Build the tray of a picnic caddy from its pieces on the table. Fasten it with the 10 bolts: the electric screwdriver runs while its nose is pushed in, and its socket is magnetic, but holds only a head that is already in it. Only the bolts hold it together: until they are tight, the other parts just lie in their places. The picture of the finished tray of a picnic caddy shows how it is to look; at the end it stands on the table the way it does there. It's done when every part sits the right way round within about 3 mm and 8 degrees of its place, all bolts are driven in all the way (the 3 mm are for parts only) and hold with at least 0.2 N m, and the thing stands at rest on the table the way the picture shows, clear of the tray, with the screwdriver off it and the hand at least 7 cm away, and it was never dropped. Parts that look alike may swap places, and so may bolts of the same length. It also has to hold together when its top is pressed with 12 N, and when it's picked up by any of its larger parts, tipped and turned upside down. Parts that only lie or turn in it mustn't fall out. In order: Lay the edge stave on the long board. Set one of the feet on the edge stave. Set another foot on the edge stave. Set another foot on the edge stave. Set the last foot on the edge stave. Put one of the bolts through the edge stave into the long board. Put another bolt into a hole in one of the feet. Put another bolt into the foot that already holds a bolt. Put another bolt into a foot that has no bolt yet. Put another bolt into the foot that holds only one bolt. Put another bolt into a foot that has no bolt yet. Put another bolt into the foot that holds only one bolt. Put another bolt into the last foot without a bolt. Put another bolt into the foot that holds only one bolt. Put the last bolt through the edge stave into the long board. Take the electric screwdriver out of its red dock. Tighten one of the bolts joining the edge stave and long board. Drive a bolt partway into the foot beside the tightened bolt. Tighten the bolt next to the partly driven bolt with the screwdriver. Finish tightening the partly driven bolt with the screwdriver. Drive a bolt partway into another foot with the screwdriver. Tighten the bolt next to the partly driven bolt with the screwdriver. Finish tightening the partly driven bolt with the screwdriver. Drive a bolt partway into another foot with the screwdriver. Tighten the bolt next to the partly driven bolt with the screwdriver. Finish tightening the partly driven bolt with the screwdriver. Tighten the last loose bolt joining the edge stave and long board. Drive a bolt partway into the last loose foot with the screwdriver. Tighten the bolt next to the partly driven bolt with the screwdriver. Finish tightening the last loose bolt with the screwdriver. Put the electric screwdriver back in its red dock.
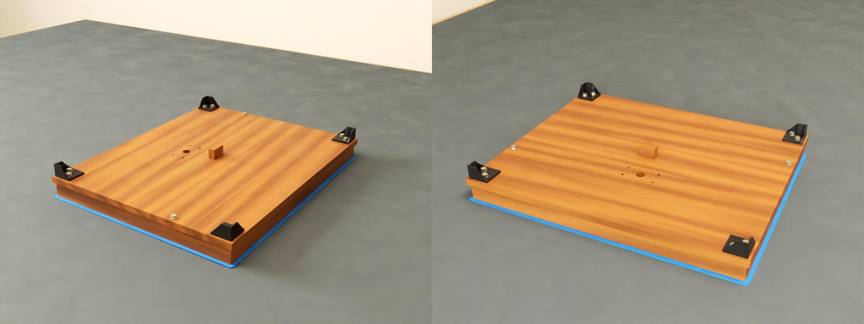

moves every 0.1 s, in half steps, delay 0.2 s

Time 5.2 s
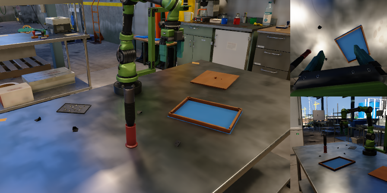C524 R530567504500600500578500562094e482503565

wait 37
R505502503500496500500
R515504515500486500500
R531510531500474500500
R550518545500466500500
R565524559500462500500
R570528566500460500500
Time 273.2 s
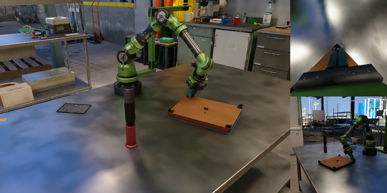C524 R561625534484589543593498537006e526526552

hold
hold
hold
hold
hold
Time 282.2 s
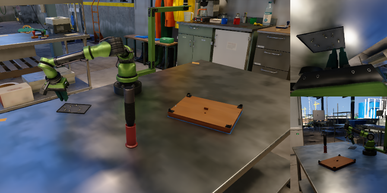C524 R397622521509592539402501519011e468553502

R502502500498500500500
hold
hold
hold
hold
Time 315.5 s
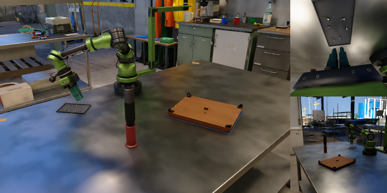C524 R419618513539592498505500600011e471543507

R503516493498452502500
R503522495498464502500
R502530498500476502500
R500528500500488500500
R500516500
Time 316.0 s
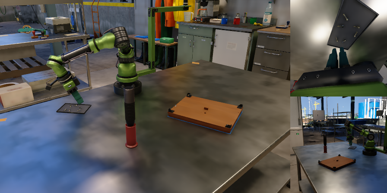C524 R420622511534593516458500591011e473543507

R500506500500500500500
hold
hold
hold
hold
hold
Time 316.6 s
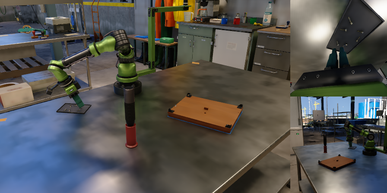C524 R420626511533593518453500588011e473545505

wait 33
R500506500
R500516502500502500500
R502522502498504500500
R502518500
R500512500
R500506500
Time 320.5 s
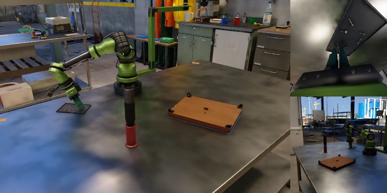C524 R420630511533593517455500589011e473548504

R500504500
R500504500
hold
hold
R500500500500500500489
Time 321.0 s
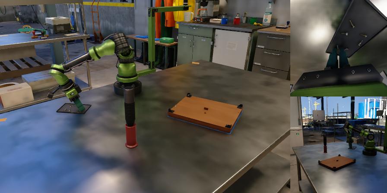C524 R420631511533593517455500589011e473549504

hold
hold
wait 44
R500492500500498500500
R502476498500492500500
R511466494500478500500
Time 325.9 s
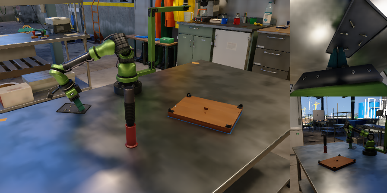C524 R420631512533593517454500589006e473548504

R524470487500458500500
R535478479500444500500
R544482473500442500500
R548486472502442500500
R552490473502440500500
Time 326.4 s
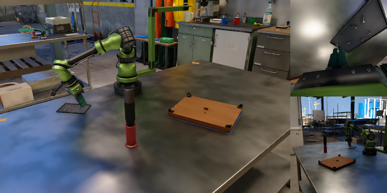C524 R425624509527593525431500572006e480542507

R556492475500440500500
R558492474500442500500
R560492474500444498500
R562494475500444498500
R563496477500444500500
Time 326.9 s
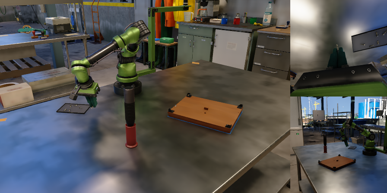C524 R441621500506593537402500517006e500536516

R565496479500444500500
R568494481500444500500
R569494480500444500500
R572494482502444500500
R572496484502444500500
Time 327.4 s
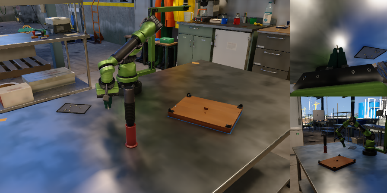C524 R458620495488593536405500469006e511532526

R573498486500444500500
R575496489500444498500
R576496491500444500500
R576498493500446500500
R575498497500446500500
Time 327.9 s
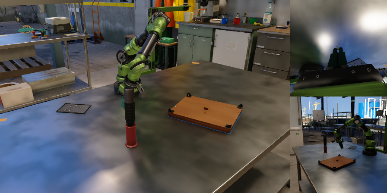C524 R478618490471592525435500424006e520528539

R577496499500444498500
R578496501500444498500
R576498505500444500500
R577500507500444500500
R577500509500444500500
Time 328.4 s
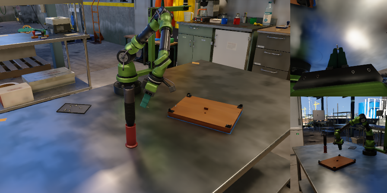C524 R500617489463593506484500401006e525525552

R575498510500444500500
R574500512502444500500
R572502514502444500500
R573504516500442498500
R571506519500442498500
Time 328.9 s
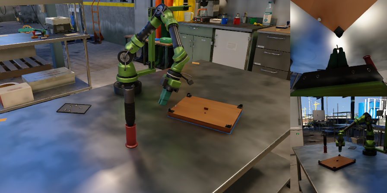C524 R523617492465592485542501409006e525521564

R567506521500442500500
R559506521500442500500
R551510519500448500500
R538518515502458500500
R522528508502472500500
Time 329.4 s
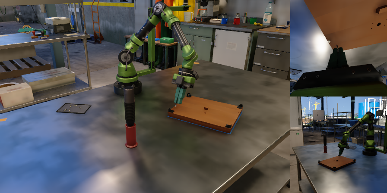C524 R540619497477592470581501441006e523519569

R509526504500484498500
R502516502
R500508500
R500504500
R500504500
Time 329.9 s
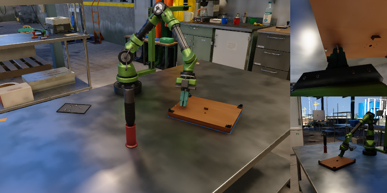C524 R546624499485593465593501463006e524520569

R500504500
hold
R500502500
hold
hold
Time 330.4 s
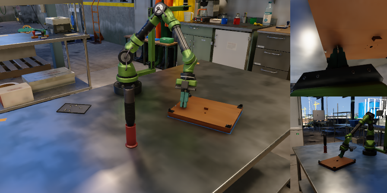C524 R546625499485593465593501462006e524520569

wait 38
R500500500500500502514
R500500500500500502505
hold
hold
hold
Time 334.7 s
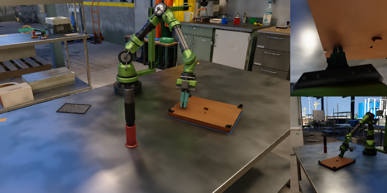C524 R546625499485593465593501462006e525520569

hold
R500496500500498498500
R500480500500494498500
R500466502500486500500
R500466502500466500500
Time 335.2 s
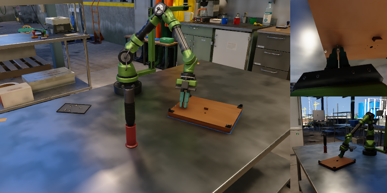C524 R546625499485593465593501463011e524520569

R500474502500448500500
R503482504500442500500
R503484504500442500500
R500488502498442500500
R500490502498444500500
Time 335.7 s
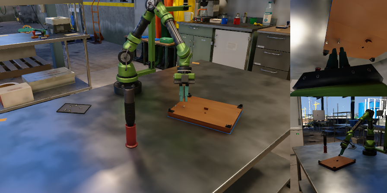C524 R546617500501593462600501504011e510511567

R501492504500446500500
R501492504500450500500
R502492502500452500500
R503494504500454500500
R501496504500456498500
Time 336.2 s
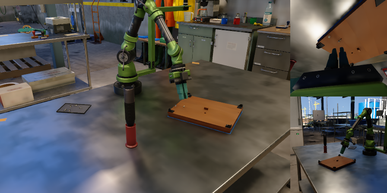C524 R546615501518592466587501549011e500507562

R501496504500458500500
R500496502500458500500
R502496502500458500500
R502496502500456500500
R501496504500454500500
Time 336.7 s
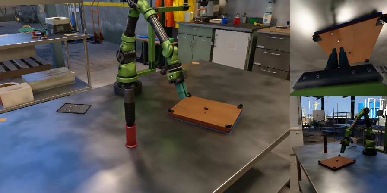C524 R546613502530592476560501580011e491506556

R501496504500452500500
R501496504500450500500
R500496502500448500500
R501498504500446500500
R503500504500442498500
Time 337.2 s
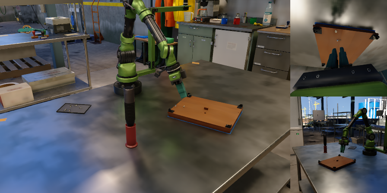C524 R547612503538592493515501599011e485507548

R503498504500442498500
R501498504500442500500e502516469
R501500504500440500500
R503502504502440500500
R503504504502442500500
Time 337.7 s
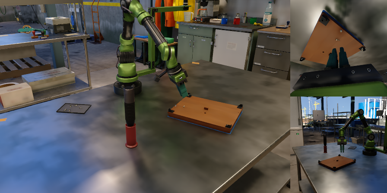C524 R547612504537592512467501594011e484510541

R501504504500442500500
R500506502500442500500
R500512502500446500500
R501516504500454498500
R500524502500468498500
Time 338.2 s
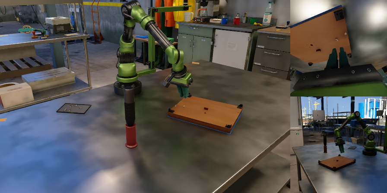C524 R548613505523592532418500557011e487518529

R502528500500480500500
R502520500
R500510500
R500504500500500500500
hold
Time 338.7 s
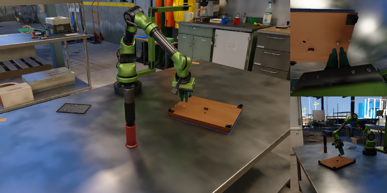C524 R548619505516592537407501538011e489522525

hold
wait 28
R500500500507500496500
R500502498524500489500
R500504498540500484500
R500506498548500482500
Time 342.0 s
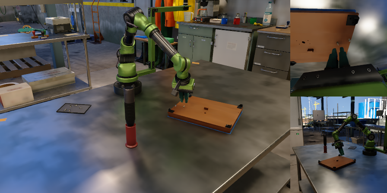C524 R548619505519588544407501538011e488526521

R497506496548500482500
R497506496545500481500
R499508496542500484500
R500514498530500488500
R500516500517500493500
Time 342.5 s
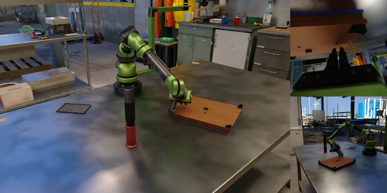C524 R547621504531557576407500537011e483546506

R500512500e492526489
R500508500
Re489510496
R500502500500500500489
hold
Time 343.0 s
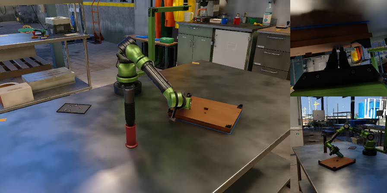C524 R547624504533550580407500537011e481553502

hold
hold
hold
R500502500
hold
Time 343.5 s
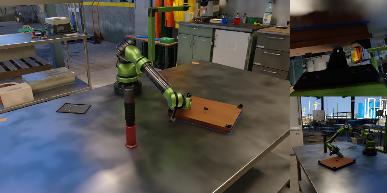C524 R547624504532550580407500537006e481554502

hold
hold
hold
hold
hold
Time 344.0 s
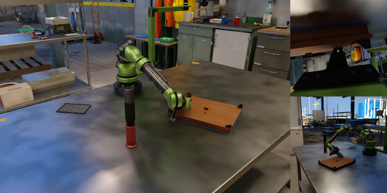C524 R547624504533550580407500537006e481554502

hold
hold
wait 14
R500500500
R500486500498500500500
R502464498494500503500
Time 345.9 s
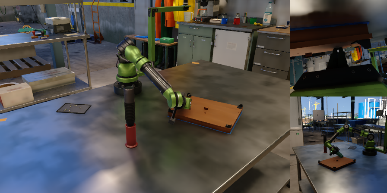C524 R547624504533550580407500537006e481554502

R516454487479496508500
R535458469462492514500
R549468458452492518500
R553480451449492518500
R555488446448492516500
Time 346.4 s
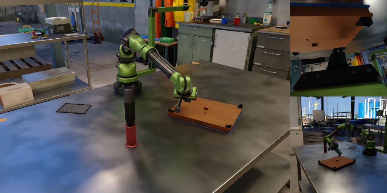C524 R552615499525568569406500534006e485544507

R554492444448492514500
R556494444448492514500
R558498442447494512500
R556502442447494512500
R556506442447492512500
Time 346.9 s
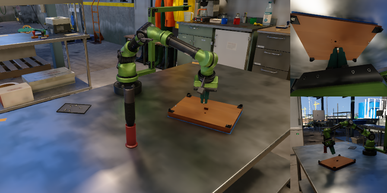C524 R569611483507597525403501526006e507540517

R556510444447492510500
R555512446445492511500
R546520452449492510500
R539528460453492507500
R525536473464494505500
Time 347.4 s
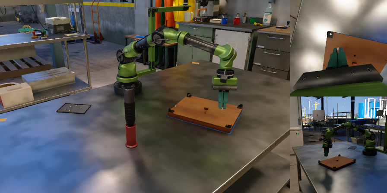C524 R583613469497598480402501519006e520544523

R512540487480498504500
R503534495490500502500
R502518498
hold
hold
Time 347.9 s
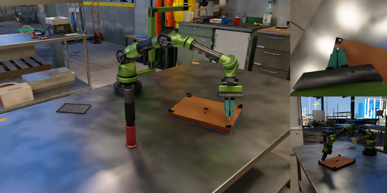C524 R588621464495591458401501515006e527548528

hold
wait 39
R499500496
R498504482
R496508470
R495510474
